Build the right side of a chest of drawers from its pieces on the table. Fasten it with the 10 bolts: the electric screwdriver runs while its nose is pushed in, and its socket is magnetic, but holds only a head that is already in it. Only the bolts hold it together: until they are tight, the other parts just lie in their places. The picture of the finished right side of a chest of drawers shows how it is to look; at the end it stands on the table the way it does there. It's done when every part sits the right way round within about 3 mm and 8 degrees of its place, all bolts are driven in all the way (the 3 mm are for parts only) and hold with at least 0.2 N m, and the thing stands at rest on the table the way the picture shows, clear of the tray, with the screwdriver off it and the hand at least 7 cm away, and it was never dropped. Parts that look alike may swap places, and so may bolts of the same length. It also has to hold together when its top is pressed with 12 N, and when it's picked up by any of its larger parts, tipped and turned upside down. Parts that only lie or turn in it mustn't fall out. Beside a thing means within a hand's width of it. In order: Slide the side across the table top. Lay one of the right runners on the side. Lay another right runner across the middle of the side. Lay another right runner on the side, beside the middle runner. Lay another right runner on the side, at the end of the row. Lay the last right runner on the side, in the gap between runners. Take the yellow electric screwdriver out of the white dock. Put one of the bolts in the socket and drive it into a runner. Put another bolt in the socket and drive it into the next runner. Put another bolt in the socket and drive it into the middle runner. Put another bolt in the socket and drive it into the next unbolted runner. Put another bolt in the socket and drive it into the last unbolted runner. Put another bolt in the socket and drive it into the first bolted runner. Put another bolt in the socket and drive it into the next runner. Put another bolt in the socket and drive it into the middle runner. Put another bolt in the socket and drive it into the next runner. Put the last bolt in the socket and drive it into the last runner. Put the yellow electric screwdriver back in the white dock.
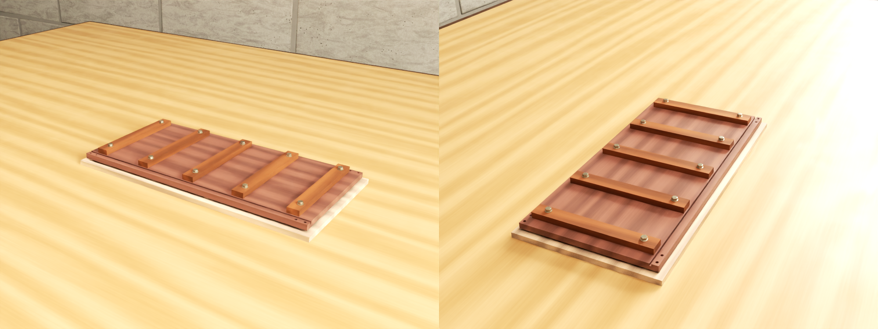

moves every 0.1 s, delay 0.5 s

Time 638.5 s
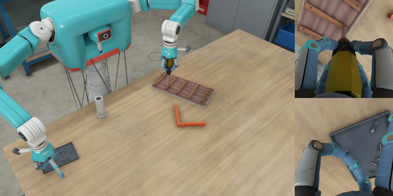C543 R404719384500600500561500579000t500495611i588500615m500506611r413500616e351645430 L529687505500600498572499430027t500521620i521500621m500482620r481500620e558629572

Lt501475484i461504470m507532476r533504475
Lt501475484i461504470m507532476r533504475
Lt501475484i461504470m507532476r533504475
Lt501475484i461504470m507532476r533504475
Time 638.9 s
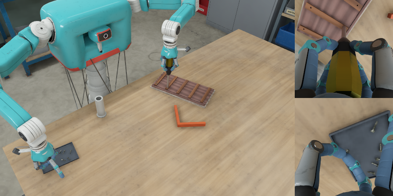C543 R404719384500600500561500579000t500495611i588500615m500506611r414500616e351645430 L529687505500600498572499430027t500521620i521500621m500482620r481500620e558629572

Lt501475484i461504470m507532476r533505475
Lt501475484i461504470m507532476r533505475
Lt501475484i461504470m507532476r533505475
Lt501475484i461504470m507532476r533505475
